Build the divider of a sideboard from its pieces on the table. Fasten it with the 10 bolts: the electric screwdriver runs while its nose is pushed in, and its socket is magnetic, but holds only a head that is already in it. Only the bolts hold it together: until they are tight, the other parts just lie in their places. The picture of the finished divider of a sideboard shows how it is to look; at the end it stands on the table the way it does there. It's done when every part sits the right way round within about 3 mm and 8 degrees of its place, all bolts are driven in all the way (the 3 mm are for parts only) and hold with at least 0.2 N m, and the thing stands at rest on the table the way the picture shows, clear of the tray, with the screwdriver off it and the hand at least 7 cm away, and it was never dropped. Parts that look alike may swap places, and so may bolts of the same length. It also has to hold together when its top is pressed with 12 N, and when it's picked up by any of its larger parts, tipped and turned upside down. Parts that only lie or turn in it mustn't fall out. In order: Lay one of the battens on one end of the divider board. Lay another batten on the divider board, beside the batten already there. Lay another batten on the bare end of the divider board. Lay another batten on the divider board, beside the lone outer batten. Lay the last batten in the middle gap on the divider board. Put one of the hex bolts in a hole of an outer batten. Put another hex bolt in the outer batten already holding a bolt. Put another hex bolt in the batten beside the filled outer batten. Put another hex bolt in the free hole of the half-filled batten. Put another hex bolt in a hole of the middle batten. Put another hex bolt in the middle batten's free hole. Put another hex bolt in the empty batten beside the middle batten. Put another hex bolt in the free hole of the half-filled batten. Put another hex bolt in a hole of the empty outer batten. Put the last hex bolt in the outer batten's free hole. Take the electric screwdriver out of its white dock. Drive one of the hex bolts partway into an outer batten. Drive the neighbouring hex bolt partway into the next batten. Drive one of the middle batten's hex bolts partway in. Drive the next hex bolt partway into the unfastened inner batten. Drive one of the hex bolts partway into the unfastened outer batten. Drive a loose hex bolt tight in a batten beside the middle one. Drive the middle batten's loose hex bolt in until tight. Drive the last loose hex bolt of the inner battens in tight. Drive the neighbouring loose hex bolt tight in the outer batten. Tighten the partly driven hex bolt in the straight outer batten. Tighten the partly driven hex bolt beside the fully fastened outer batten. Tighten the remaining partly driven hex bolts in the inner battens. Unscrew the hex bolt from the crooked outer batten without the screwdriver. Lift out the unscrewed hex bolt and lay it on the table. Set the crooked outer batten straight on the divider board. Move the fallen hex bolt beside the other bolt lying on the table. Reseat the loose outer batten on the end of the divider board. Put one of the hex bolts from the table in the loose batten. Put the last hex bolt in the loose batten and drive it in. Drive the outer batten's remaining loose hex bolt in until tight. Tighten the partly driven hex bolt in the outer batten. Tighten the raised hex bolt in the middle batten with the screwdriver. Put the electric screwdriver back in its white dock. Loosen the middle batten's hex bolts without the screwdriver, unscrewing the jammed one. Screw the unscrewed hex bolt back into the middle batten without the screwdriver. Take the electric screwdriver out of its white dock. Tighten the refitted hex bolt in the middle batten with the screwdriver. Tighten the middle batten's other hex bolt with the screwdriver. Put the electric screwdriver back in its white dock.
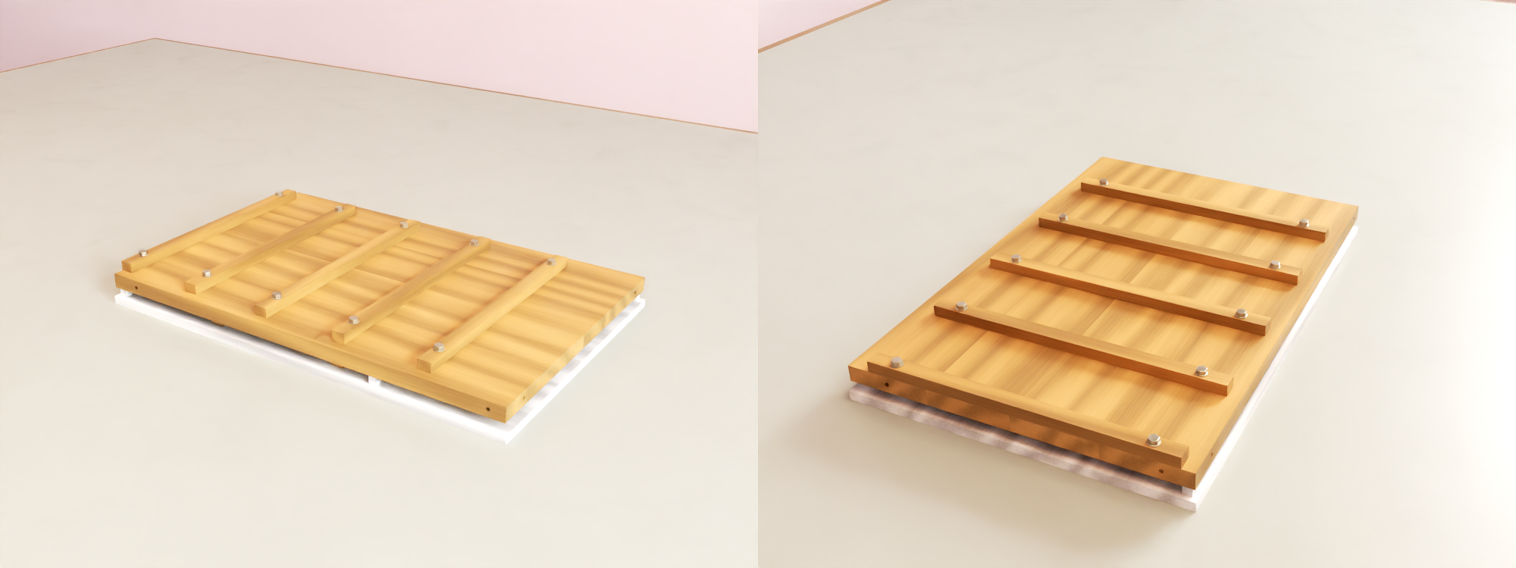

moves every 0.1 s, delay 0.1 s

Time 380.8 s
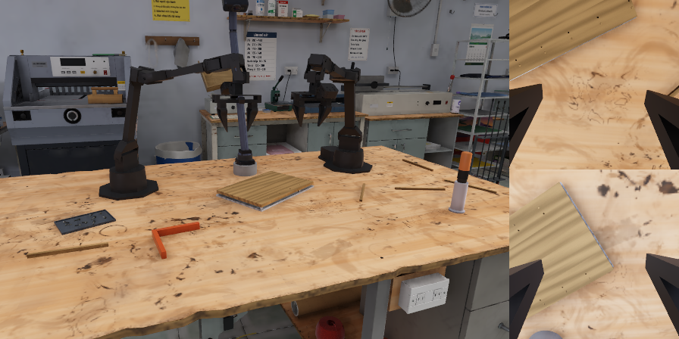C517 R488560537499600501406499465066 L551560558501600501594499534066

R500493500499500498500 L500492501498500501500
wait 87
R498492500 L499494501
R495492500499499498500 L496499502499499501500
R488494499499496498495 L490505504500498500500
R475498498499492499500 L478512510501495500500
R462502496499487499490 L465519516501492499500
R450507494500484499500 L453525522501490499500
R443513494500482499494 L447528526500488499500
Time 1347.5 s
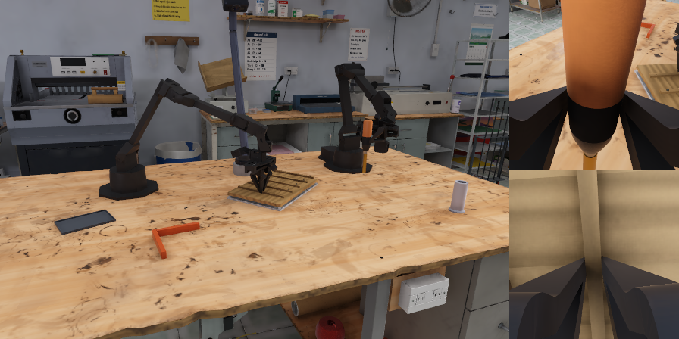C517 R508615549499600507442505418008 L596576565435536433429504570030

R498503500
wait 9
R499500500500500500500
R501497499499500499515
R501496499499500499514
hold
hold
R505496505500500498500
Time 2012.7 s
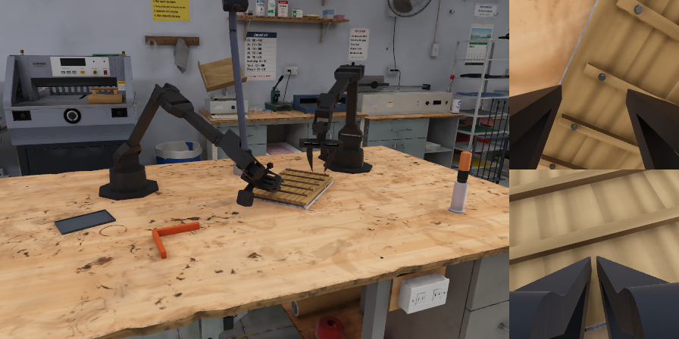C517 R523612546552562559573504432004 L563602570502600500400502507042

L526488493503456510500
L526489493503456510500
L526489494503456510500
L525489494503456510503
L525489494504456510500
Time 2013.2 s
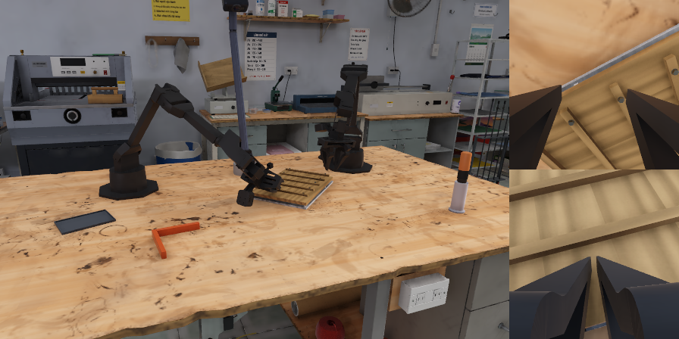C517 R523612546552562559573504432004 L574601568490599505415494447042

L524490494504456510500
L524489494505456510500
L525489494505456510500
L525489493505456511500
L526489493506456511503
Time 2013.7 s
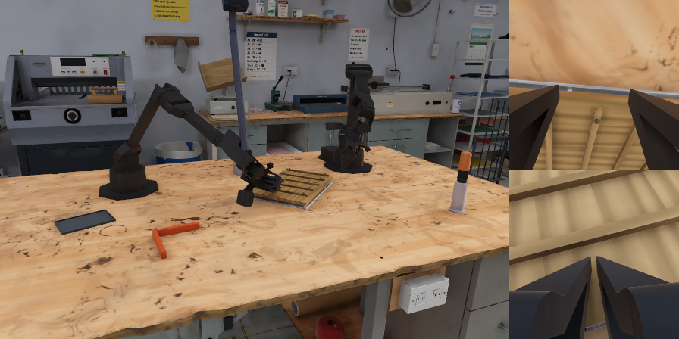C517 R523612546552562559573504432004 L584600566475597503464494407045

L525489493506456511500
L525489493507456511503
L525489492507457511500
L526490492508457511500
L526493492509458512500
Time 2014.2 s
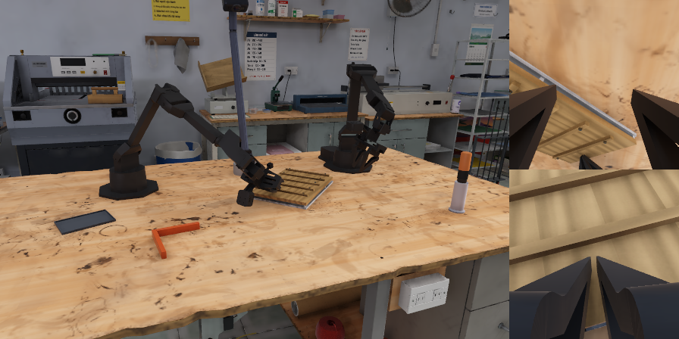C517 R523612546552562559573504432004 L595599564462593496526507404048

L525496492510458513500
L525496492510458513505
L524496492511459513503
L524496491511459514500
L524496491510460515500
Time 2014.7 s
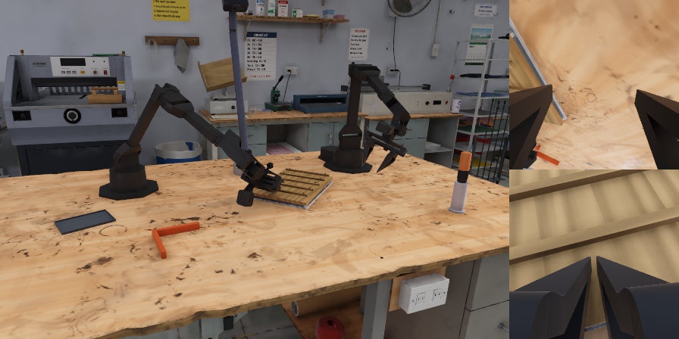C517 R523612546552562559573504432004 L605598562453587485572528437051

L525496491510460515500
L526495491510461516500
L526495491511462517500
L526495491511463517503
L526495491511463518500
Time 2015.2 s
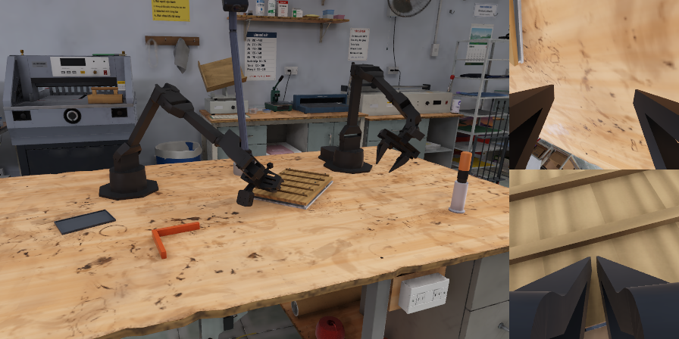C517 R523612546552562559573504432004 L616597559447579469584554495051

L526494490510464518504
L527492489509465519500
L529491488508465519500
L529491487508466520500
L530491487508467520500
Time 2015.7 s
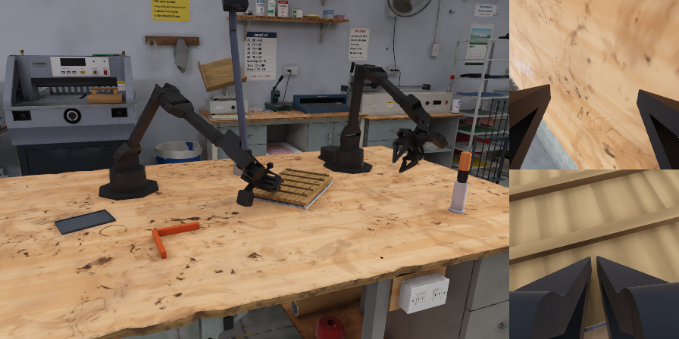C517 R523612546552562559573504432004 L626596556446572456561569539056

L530491487508468521500
L530491487508468521505
L531491487507468522500
L530491487507469522500
L531490487506470523500
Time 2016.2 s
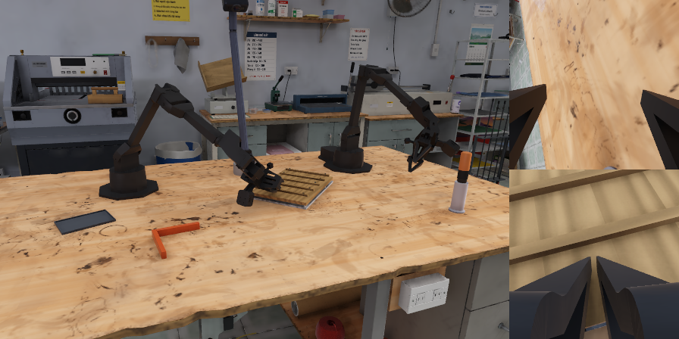C517 R523612546552562559573504432004 L636595552449564442514572568061

L531490488506471523500
L532490488505472524500
L532490488505472524500
L532490487505473524500
L531489487504474525504
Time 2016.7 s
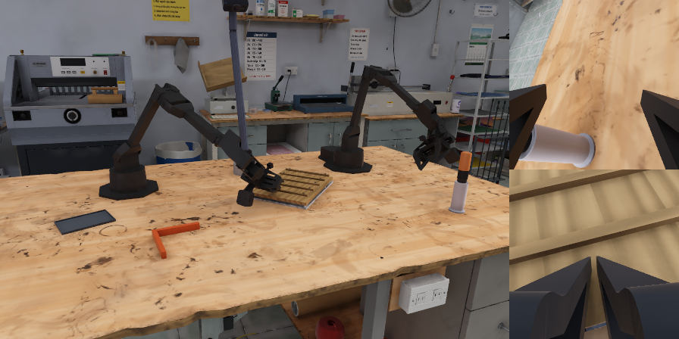C517 R523612546552562559573504432004 L647593549455555430462559571061

L531489488503475525500
L532490488503475526500
L533490489503476526500
L532490489502477526500
L530489490501479524500
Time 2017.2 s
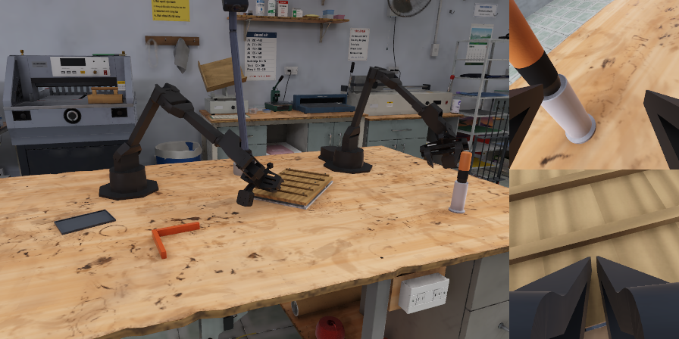C517 R523612546552562559573504432004 L658592545463546419421530554065

L527489490500481521500
L521490492500486515500
L515492494499491509500
hold
hold
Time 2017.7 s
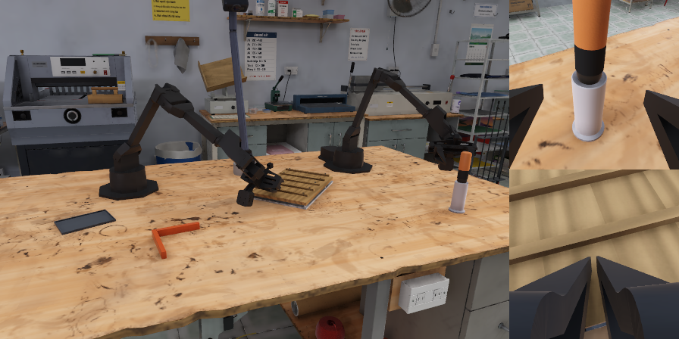C517 R523612546552562559573504432004 L666590543470539413406504534065

hold
hold
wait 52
L503493496
L501494492
L498495482498500499493
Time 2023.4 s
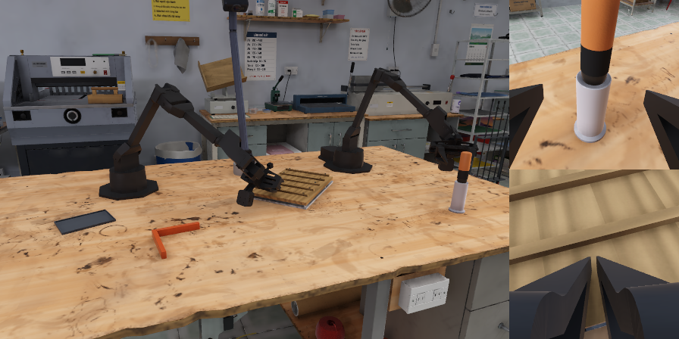C517 R523612546552562559573504432004 L667590543471539413405502533065

L494497469
L491498461498500499491
L490498459498500499500
L492496463498500499493
L495494468
